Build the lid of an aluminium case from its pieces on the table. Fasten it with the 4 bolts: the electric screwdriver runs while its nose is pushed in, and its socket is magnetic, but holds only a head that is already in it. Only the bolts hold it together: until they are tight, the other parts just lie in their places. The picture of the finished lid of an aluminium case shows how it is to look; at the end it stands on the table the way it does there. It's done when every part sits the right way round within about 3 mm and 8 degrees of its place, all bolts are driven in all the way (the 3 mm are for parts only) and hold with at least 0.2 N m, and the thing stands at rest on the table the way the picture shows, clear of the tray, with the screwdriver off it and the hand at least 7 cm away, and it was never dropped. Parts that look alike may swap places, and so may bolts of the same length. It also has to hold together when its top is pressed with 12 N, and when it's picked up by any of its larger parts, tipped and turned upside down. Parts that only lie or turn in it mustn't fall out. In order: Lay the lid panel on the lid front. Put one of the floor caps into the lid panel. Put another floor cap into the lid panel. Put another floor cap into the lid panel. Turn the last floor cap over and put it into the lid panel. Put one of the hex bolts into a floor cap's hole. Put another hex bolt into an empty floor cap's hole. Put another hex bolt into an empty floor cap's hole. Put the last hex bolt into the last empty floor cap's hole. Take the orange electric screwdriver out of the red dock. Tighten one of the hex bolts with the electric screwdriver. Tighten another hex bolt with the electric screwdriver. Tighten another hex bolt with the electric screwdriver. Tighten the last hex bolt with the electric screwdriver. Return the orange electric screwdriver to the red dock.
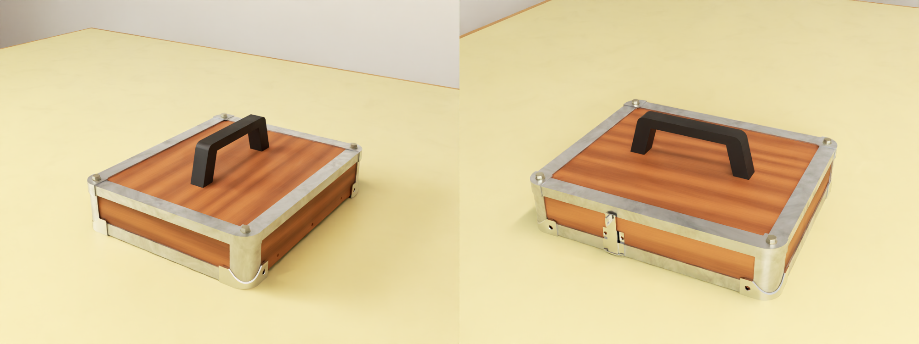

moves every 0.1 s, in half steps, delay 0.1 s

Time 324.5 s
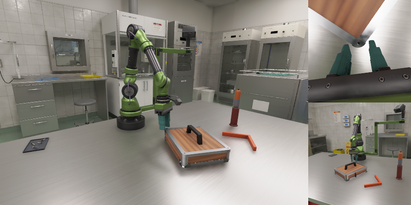C515 R513579443507600495447500415037e473462481

R469466485501478508500
R441464473505458515500
R421470466507444519500
R411478464510436523500
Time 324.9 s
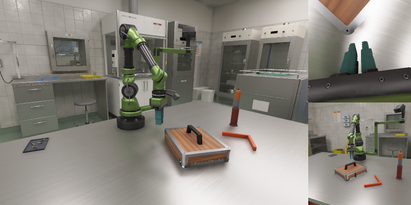C515 R502571438499600499472499404012e464462481

R405484463512432524500
R401488464516430522500
R399494466520428521500
R397498468522428521500
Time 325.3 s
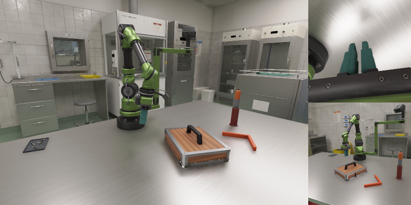C515 R484569431484599505517507402012e463462481

R396498471526430520500
R396498473528430520500
R396502475532430519500
R395504477536432518500
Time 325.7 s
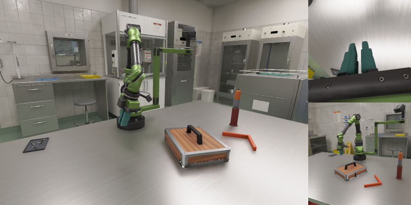C515 R461568425467594510561530427012e472463478

R393504479539432516500
R393504481541434513500
R396506485545436513500
R397508489547436513500
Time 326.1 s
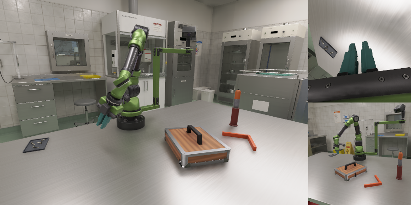C515 R435569420448584517582554483012e484468464

R395510491549438512500
R393512493553442512500
R394514495555446511500
R394516499556448509500
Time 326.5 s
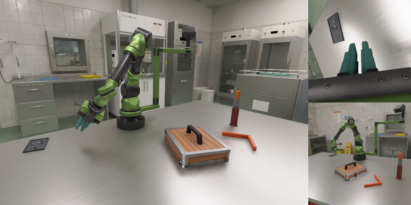C515 R412572419434571522573556540012e485475448

R397518503558450507500
R397522505560452506500
R396526509560456506500
R398530511558462505500
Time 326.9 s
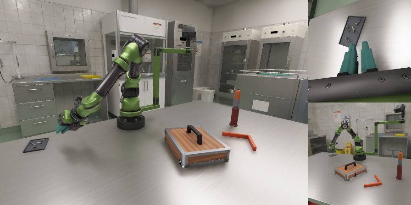C515 R390576420422557525549531581012e481486432

R409534511551468504500
R423536511543474503500
R445534509529482501500
R467528508514492500500
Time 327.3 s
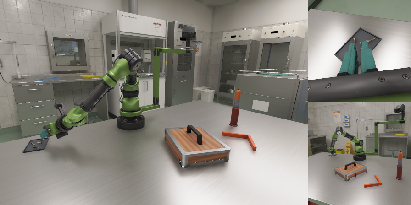C515 R374582422416548527533505594012e476498421

R485518505
R496508501502498500500
R500502500
hold
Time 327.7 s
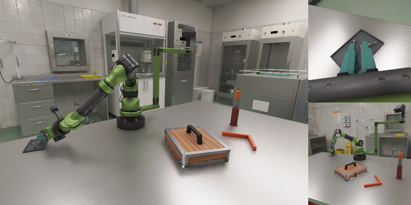C515 R371585423416547527531501595012e474503418

hold
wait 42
R494506501500496500500
R490512502502492500500
R488516502
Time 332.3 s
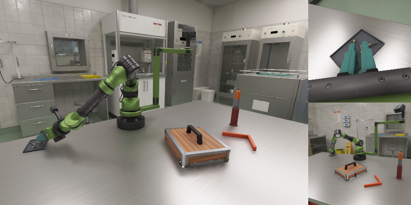C515 R370587423415547524528500596012e475506416

R490516504
R492514503
R494510501
R494506501
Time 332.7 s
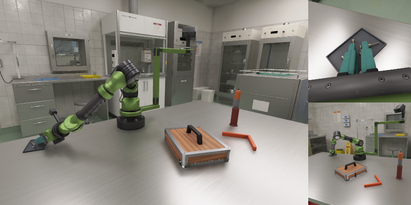C515 R368590424415547524527500596012e474510415

R496504501500500500497
R498502500
R500502500
hold
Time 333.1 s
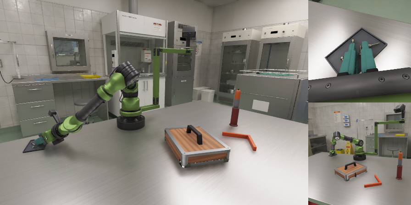C515 R367590424415547524527500596009e474510414

R500500500500500500497
hold
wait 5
Re506506499
hold
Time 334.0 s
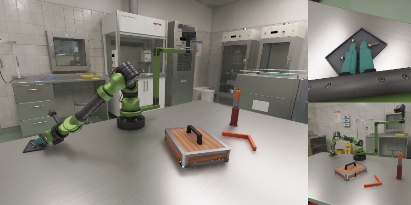C515 R367590424415547524527500596008e474511414

hold
hold
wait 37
R500492500
R504480499500500498500
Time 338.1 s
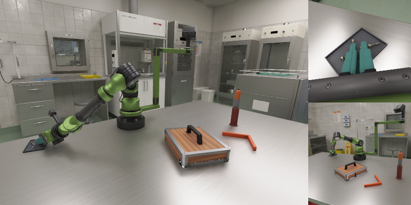C515 R367590424415547524527500596008e474511414

R515466495499500496500
R531458491499500494500
R554456483496500488500
R577458477495500485500
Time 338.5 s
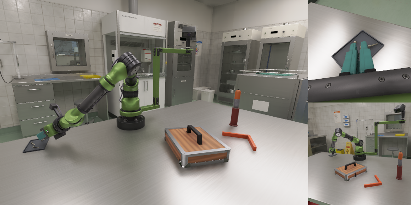C515 R373582422417550524527500596008e475501419

R591466473497500482500
R595474472497500482500
R595478472497500480500
R597480474497500480500
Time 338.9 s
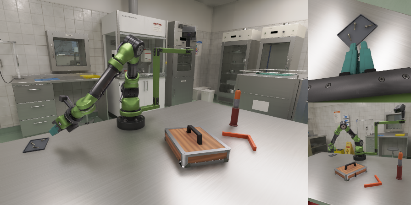C515 R395575416425563521527499596008e478480437

R599482473497500480500
R599484475495500481500
R599484475494500479500
R602486477496500478500
